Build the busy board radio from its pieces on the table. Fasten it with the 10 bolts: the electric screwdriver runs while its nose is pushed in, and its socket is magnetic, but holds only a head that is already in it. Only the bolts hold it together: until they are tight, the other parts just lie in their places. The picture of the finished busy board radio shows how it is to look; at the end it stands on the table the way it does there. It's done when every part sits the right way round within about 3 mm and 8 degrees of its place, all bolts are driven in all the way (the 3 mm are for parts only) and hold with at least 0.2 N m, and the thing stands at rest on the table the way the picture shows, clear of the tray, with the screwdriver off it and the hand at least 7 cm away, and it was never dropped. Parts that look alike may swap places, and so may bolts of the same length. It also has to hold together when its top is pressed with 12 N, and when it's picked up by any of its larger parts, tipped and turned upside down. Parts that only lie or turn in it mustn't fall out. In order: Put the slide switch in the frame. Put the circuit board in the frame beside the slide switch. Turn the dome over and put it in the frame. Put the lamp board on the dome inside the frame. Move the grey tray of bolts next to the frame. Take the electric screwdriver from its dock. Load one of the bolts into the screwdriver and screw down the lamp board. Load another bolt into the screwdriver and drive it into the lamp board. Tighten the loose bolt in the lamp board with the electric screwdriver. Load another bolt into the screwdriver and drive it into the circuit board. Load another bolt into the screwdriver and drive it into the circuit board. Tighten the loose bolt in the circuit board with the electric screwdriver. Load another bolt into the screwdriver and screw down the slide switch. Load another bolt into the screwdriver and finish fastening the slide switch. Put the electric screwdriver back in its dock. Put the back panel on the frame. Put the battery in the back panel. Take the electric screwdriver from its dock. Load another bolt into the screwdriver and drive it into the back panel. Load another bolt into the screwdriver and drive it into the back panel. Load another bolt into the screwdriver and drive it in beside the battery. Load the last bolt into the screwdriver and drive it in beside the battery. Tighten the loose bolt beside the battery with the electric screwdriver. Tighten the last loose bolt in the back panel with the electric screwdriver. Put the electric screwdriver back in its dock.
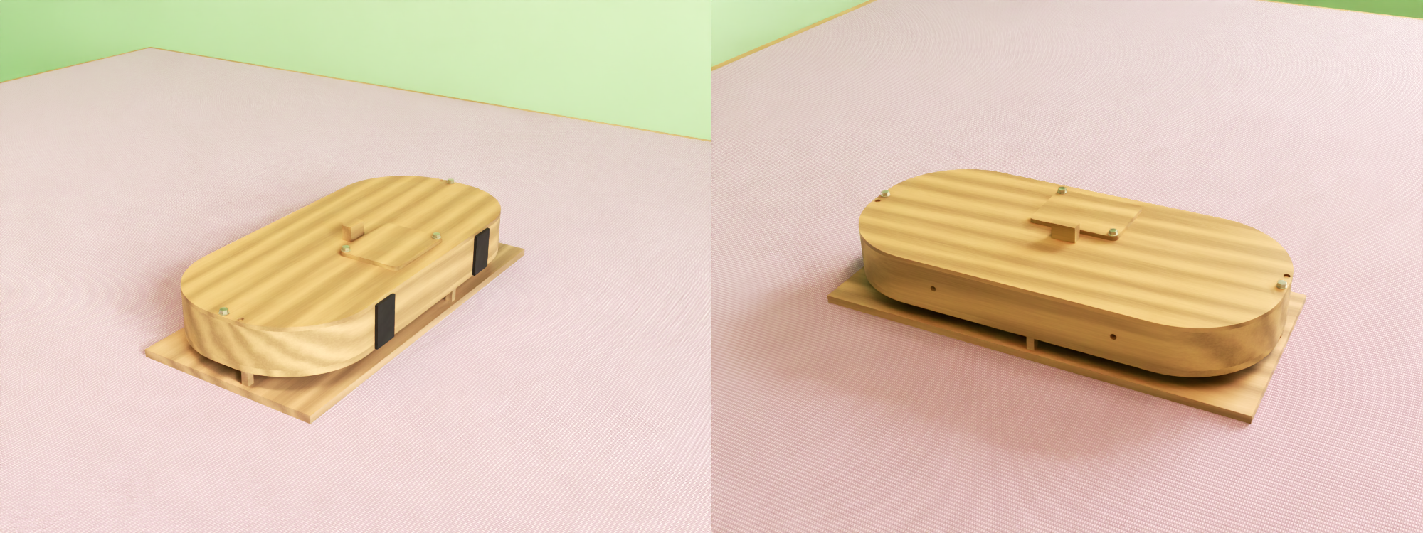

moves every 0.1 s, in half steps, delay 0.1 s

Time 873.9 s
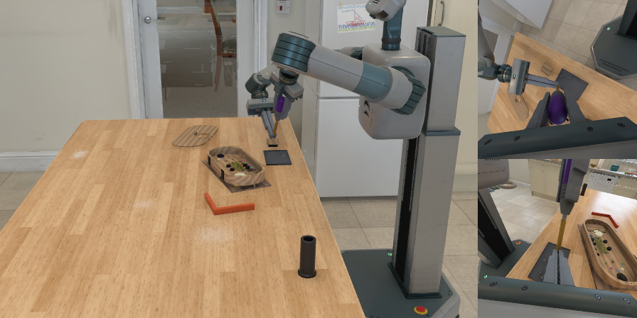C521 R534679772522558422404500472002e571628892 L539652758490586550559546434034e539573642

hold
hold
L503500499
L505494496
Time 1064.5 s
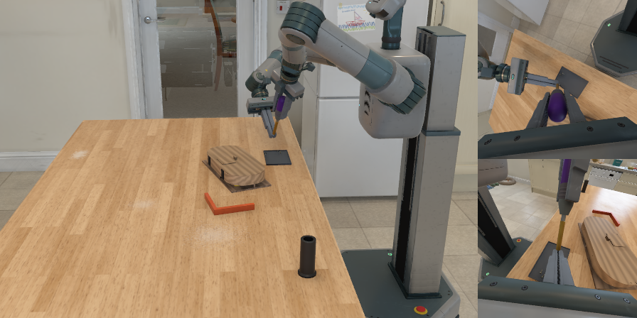C521 R534678772522561424404500472002e567615890 L538652758487587548558546433034e546554649

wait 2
L504498498
L504496498
L502494497
hold
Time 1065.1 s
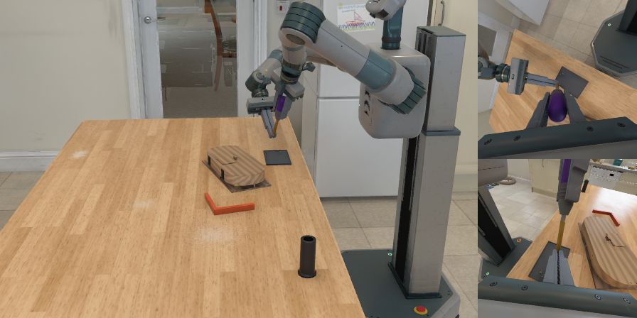C521 R534678772522562424404500472002e567615890 L538652757486586548558546433034e546554649

hold
R503498499500500500514
R503498499500500500512
hold
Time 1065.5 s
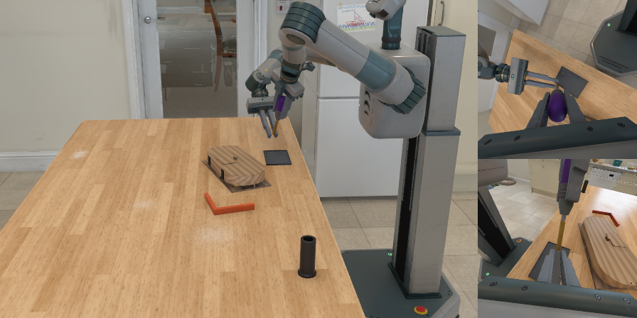C521 R534678772522561424404500472016e567615890 L538652757486587548558546433034e546554649

hold
hold
hold
hold
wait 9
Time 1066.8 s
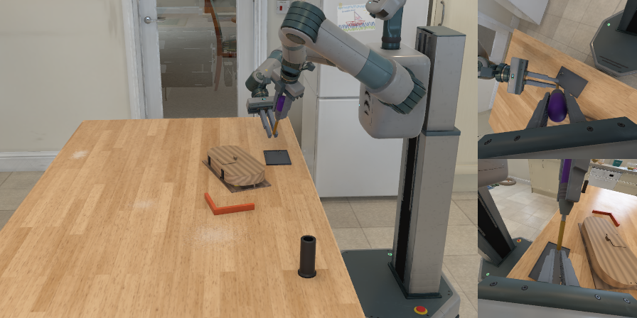C521 R534678772522561424404500472014e567615890 L538652757486587548558546433034e546554649

hold
hold
hold
hold
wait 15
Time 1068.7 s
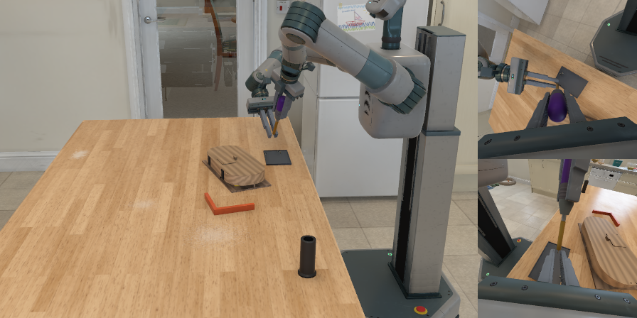C521 R534678772522561424404500472014e567615890 L538652757486587548558546433034e546554649

hold
hold
hold
hold
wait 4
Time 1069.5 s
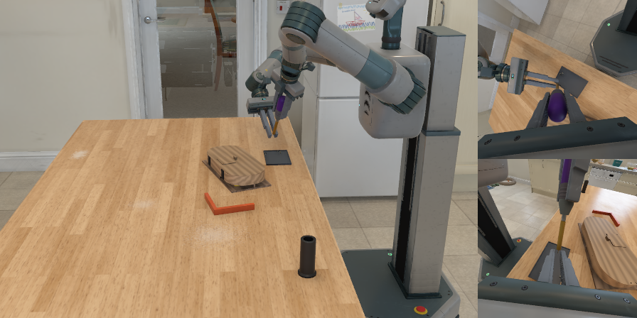C521 R534678772522561424404500472014e567615890 L538652757486587548558546433034e546554649

hold
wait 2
L505492496
L505484491e509492492
L502474485500496500500
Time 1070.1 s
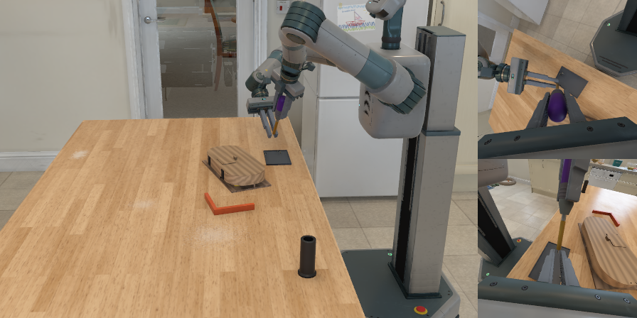C521 R534678772522561424404500472014e567615890 L538651757486587548558546433034e546554649

R501498498 L495466481499494497500
R501498503502500501500 L474466485493486492500
R497496510502498504517 L449470492490478485500
R488492514505496512500 L421482501484466479500
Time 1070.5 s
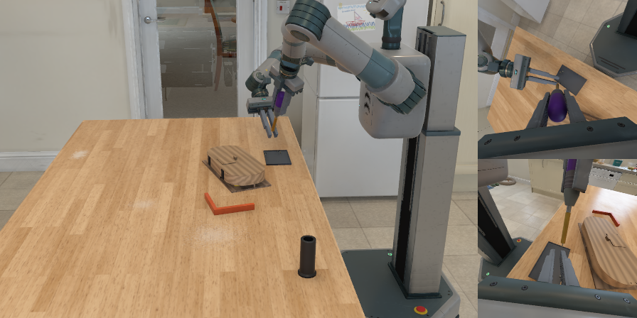C521 R534678772522562424404500472019e567615890 L536647755486588545563543435034e549552647

R477490512509492524503 L400492510480456475500e472508565
R464490498519486543500 L384500517476448473500
R450490483532478562504 L376504524475444474500
R437490464543468578500 L372504526473442478500
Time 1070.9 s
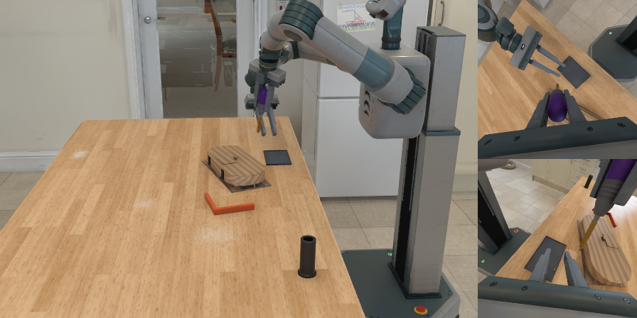C521 R530677774516569430407487467038e567612890 L520646757491595531582525449034e545553655

R427488451553460588504 L371504525472440480500
R422486444561454590500 L373502524473440482500e468530641
R420484443567450589504 L379504523472442484500
R418480442574448581500 L394510520474448490500
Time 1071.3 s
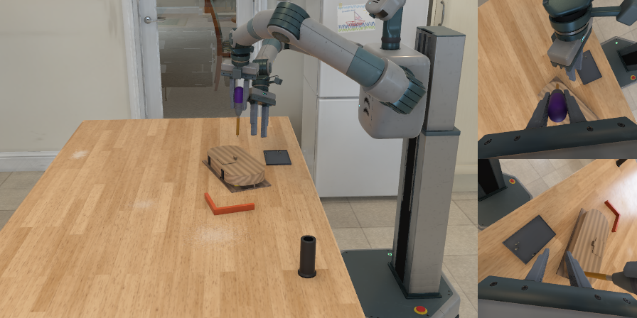C521 R519676766491589455431462439046e553599878 L498647761497599514597506477034e538557675

R417478444580446573504e394394299 L412520517478456494500
R420482447583450564500 L439528509485468498500
R426488453579454555500 L464534503491480500500
R438504463569464541500 L482530499
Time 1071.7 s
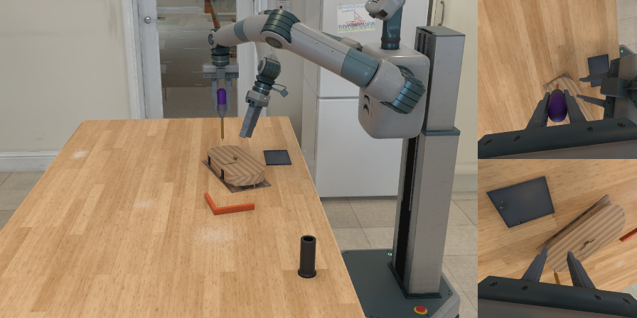C521 R505674758463592488468475409050e536582848 L484651764500600502600500500034e535564695

R449518476552474530500 L495524497497496501500
R461534487533484519500 L498514499
R472542496
R482540499507496504500e486528476 L503500499
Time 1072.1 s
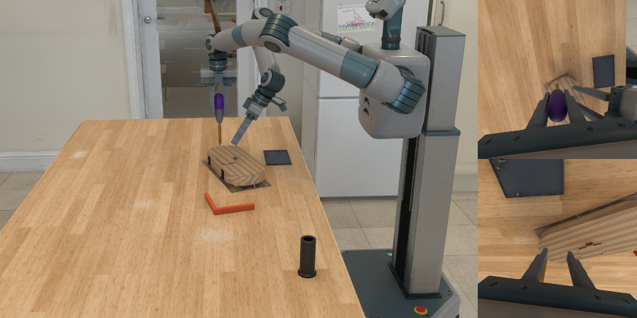C521 R497677753448585507484498401050e528577823 L483655764500600500600500503034e534568698

R488532500
R494518499
hold
hold
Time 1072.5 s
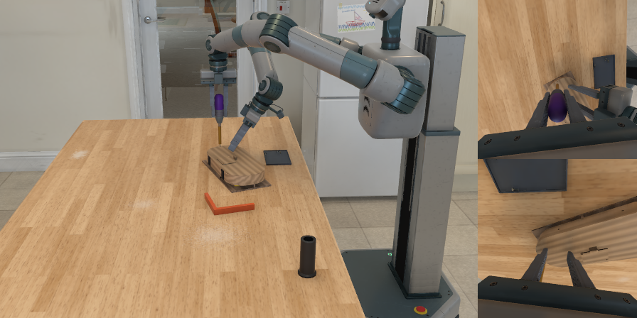C521 R494682754447585508485500401050e526581820 L483655764500600500600500503034e534568698

L503496499
hold
hold
hold
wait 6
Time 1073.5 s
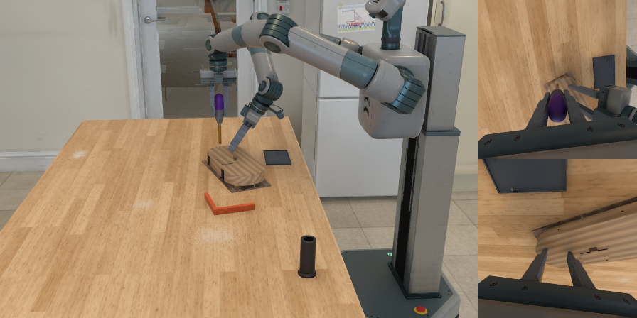C521 R494683754448585508485500401050e526581820 L483655764500600500600500503034e534568698

hold
hold
hold
hold
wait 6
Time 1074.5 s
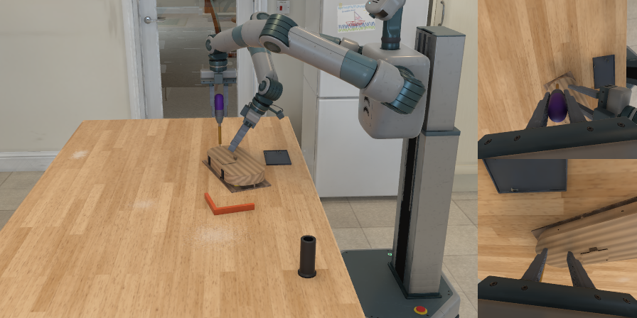C521 R494683754448585508485500401050e526581820 L483655764500600500600500503034e534568698

hold
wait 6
L503496499
L502496504
L504498509
